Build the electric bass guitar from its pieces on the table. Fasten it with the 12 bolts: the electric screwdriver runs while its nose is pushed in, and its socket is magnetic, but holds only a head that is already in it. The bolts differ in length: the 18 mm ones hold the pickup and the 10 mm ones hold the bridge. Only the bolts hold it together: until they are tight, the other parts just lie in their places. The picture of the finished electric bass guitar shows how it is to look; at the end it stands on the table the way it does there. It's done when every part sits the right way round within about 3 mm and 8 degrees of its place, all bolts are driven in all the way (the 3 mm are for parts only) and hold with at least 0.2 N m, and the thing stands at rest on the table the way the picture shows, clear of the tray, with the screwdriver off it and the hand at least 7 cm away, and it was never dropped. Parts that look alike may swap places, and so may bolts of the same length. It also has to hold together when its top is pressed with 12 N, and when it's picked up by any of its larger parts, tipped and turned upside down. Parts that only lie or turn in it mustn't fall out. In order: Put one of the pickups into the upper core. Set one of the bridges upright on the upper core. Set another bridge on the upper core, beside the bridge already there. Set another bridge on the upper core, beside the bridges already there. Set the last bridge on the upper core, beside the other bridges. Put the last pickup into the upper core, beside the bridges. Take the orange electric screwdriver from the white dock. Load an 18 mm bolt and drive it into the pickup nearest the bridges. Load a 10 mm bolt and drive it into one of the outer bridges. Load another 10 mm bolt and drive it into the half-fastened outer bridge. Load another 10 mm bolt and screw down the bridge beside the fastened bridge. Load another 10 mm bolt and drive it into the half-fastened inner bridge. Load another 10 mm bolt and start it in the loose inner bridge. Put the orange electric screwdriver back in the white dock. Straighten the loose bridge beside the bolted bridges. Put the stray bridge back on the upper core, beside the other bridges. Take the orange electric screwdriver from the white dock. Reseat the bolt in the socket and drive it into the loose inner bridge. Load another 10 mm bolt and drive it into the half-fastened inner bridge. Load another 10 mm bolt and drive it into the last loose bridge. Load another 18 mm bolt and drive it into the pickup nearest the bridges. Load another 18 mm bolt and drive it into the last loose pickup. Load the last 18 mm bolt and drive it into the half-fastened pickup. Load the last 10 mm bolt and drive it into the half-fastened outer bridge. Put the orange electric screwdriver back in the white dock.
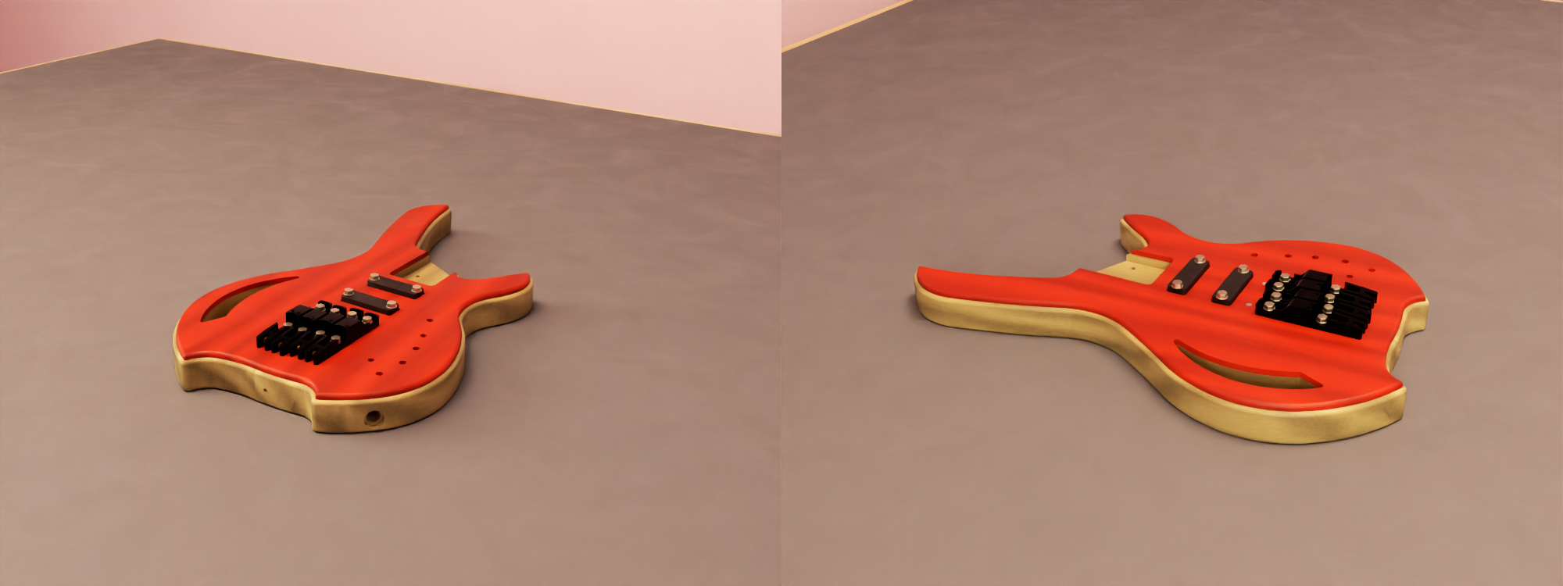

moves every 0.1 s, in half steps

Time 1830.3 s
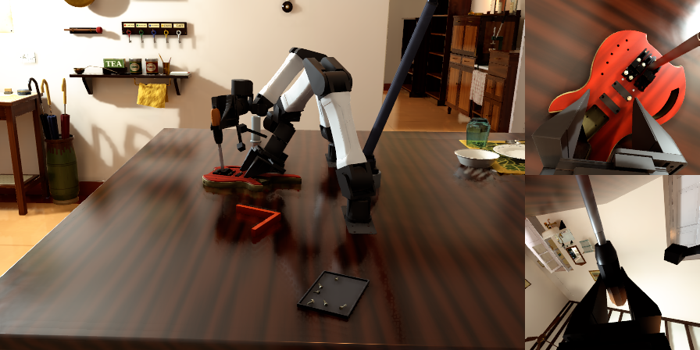C517 R465589653458498409590489458028 L489626643454588488475501597072

R494464501496504517500
R496464499498504520500
R498464499498504520500
R498464499500504522500
R498464499498504523500
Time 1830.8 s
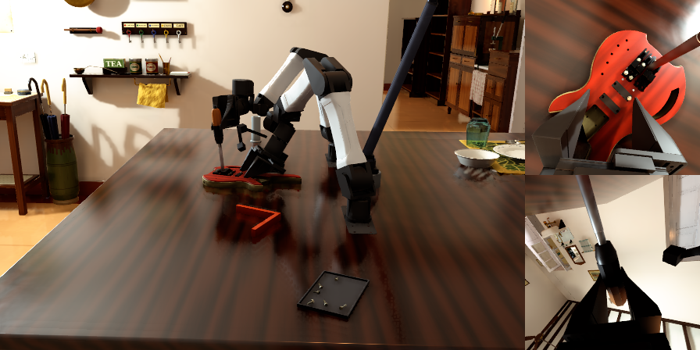C517 R466589653458498409590491458028 L489626643454588488475501597072

R500466500500504524500
R500466500500502524500
R502466501500502524500
R500466500500502524500
R500468500501502523500
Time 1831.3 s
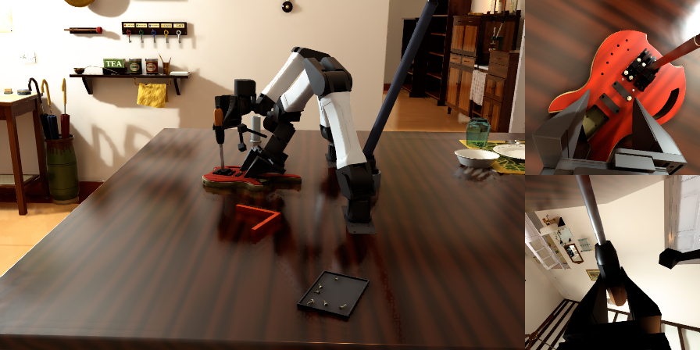C517 R467589652458498409591495458028 L489626643454588488475501597072

R500468500500502522500
R500468500
hold
hold
R497466501
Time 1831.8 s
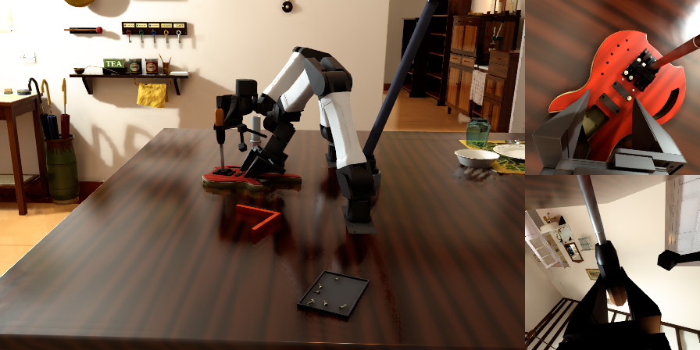C517 R467589652457498410590497457028 L489626643454588488475501597072

hold
hold
hold
hold
hold
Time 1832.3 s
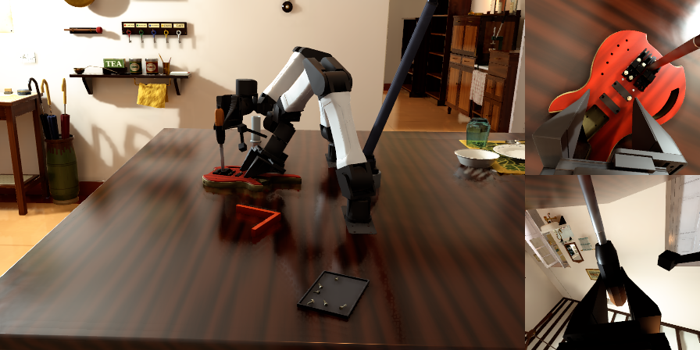C517 R467589652457499410590497457027 L489626643454588488475501597072

hold
hold
hold
hold
R498466499497498518500 L544556482
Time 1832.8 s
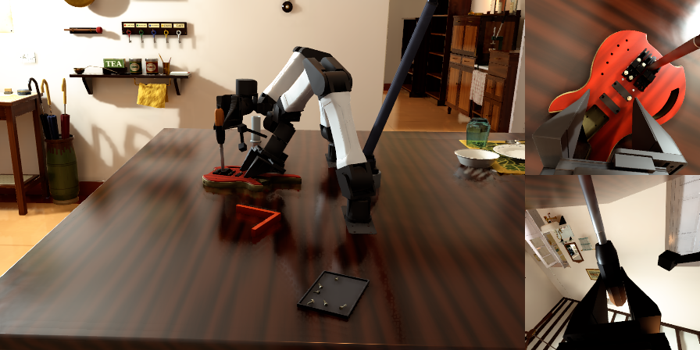C517 R467589652457499410590498457027 L489626643454588488475501597072

R500464500496498519500 L547558481
R501462498497498522500 L548560480498496464500
R501460498498496523500 L551562479
R502458497497496525500 L552566478497494462500
R503456495496496527500 L554568479
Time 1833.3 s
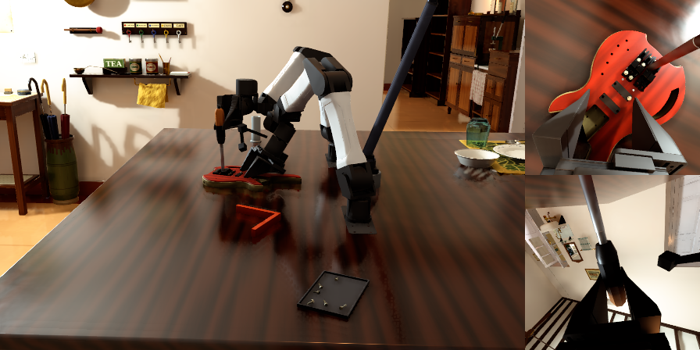C517 R468588652457499410590499457027 L489627643454588488475501597072

R503454495498496528500
R503452495497496529500 L551562482
R503450495498494530500
R505448493497494532500 L549560483501494464500
R506446495497494532500 L547560484
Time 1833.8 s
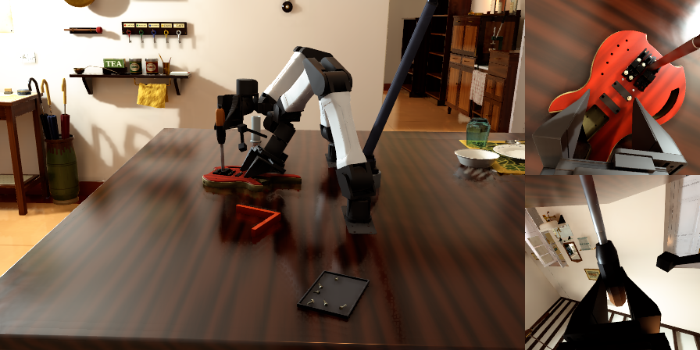C517 R468588652458499409591500458027 L490627643454588487475502597072

R507446493496492534500 L546558486502496465500
R507444493498492535500 L545558487
R508442491497492537500 L542558488504496466500
R510442490497492539500 L542558488
R512440489497490539500 L541558490
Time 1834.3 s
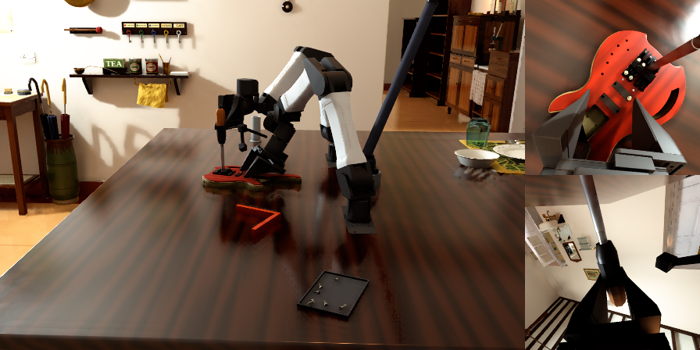C517 R469588651458499409591502458027 L489627643454588487475501597072

R512438489496490541500 L540558491503496468500
R512436489498488542500 L540556491
R515436489496488544500 L539556493504496469500
R516434487498486545500 L537554492
R517434485497486547500 L536554493
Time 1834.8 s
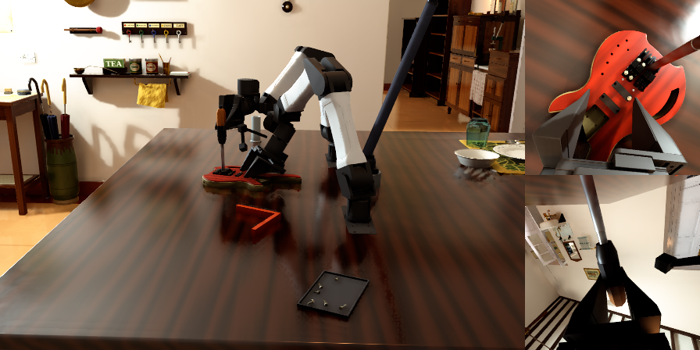C517 R469588651457499410590503457027 L489627643454588488475501597072

R517432485497484547500 L535554492506496470500
R517432485
R517432485497484547500 L536554493
L535556495
hold
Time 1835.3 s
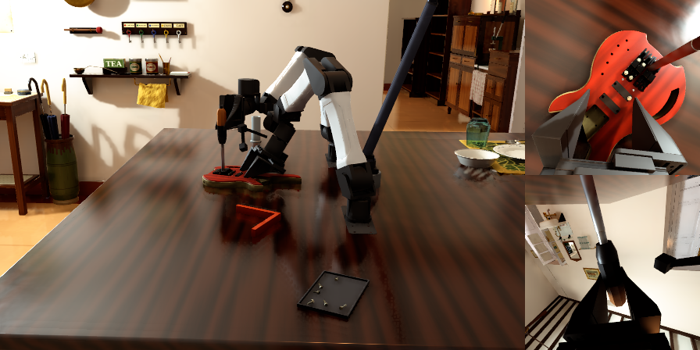C517 R469588651458499409590504458027 L489627643454588488475500597072

hold
hold
hold
hold
hold
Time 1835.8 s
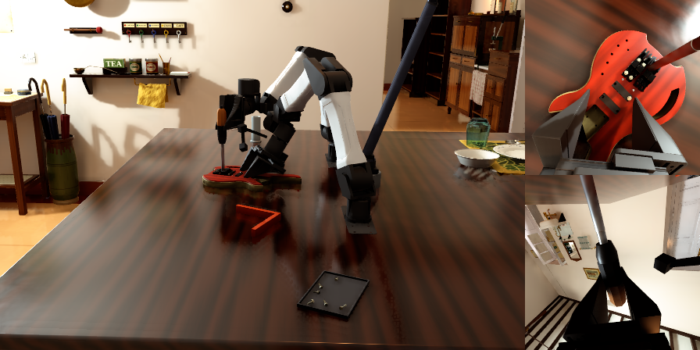C517 R469588651457499410590504457027 L489627643454588488475500597072

hold
hold
hold
hold
hold
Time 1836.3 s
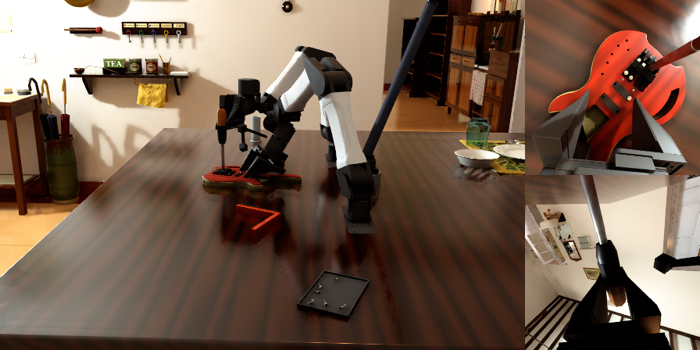C517 R470588651457499410590504457027 L489627643454588488475500597072

hold
hold
hold
hold
hold
